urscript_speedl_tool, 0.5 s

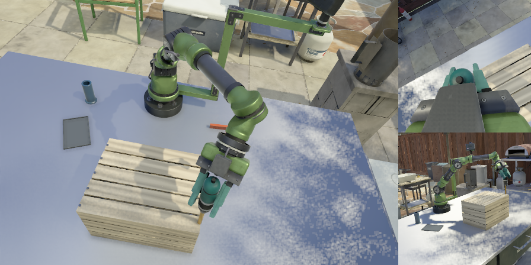R 72 505 221, -33 70 -63, -89 1 46, 39. Camera 840, 9 77 63, 99 -12 0

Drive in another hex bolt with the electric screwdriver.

speedl(in_tool([-0.001, -0.002, 0.001, 0.00, 0.00, 0.00]), a=5)
rq_move(176)
